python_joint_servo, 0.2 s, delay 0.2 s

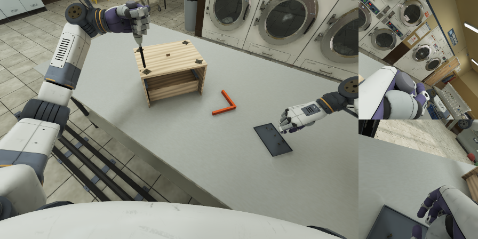R joints 33 63 -27 85 107 -98 -90, 451 -387 87, -1 6 -100, -23 97 6, 5, tips 17 33 106, 18 62 108, 6 43 75, -10 41 66, -21 39 60. L joints 60 33 -27 72 132 -78 26, 579 134 411, -60 -80 0, -80 60 -6, 0, tips 35 -65 102, 20 -39 66, 5 -38 67, -9 -33 62, -22 -31 60. Torso joints 640. Base. Camera 123 6 582, 58 5 -81, 9 -100 0
right.servo_j([0.568, 1.094, -0.478, 1.492, 1.871, -1.708, -1.578])
right.gripper.move(0.005)
right.move_thumb(0.017, 0.033, 0.106)
right.move_index(0.018, 0.062, 0.108)
right.move_middle(0.006, 0.043, 0.075)
right.move_ring(-0.010, 0.041, 0.066)
right.move_little(-0.021, 0.039, 0.060)
left.servo_j([1.042, 0.568, -0.471, 1.248, 2.309, -1.361, 0.451])
left.gripper.move(0.000)
left.move_thumb(0.035, -0.065, 0.102)
left.move_index(0.020, -0.039, 0.066)
left.move_middle(0.005, -0.038, 0.067)
left.move_ring(-0.009, -0.033, 0.062)
left.move_little(-0.022, -0.031, 0.060)
torso.move(0.640)
base.move(0.000, 0.000, 0.000)

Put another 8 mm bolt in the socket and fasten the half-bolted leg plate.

right.servo_j([0.559, 1.031, -0.571, 1.343, 1.806, -1.743, -1.848])
right.move_index(0.017, 0.062, 0.108)
right.move_middle(0.006, 0.043, 0.074)
left.servo_j([1.046, 0.570, -0.472, 1.250, 2.307, -1.362, 0.452])
left.move_thumb(0.034, -0.068, 0.100)
left.move_index(0.021, -0.046, 0.056)
left.move_middle(0.005, -0.046, 0.056)
left.move_ring(-0.011, -0.043, 0.054)
left.move_little(-0.022, -0.041, 0.047)
torso.move(0.639)
